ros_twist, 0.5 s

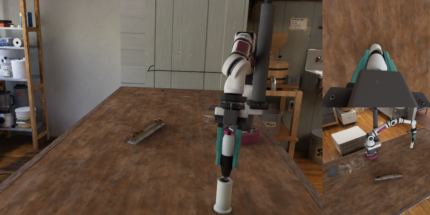R 139 583 144, 5 24 -97, 97 -23 0, 30. Camera 251 1308 470, 8 -96 -25, -100 -9 2

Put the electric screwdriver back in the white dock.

twist: {linear: {x: 0.003, y: 0.000, z: -0.008}, angular: {x: 0.00, y: 0.00, z: 0.00}}
gripper: {position: 0.020}
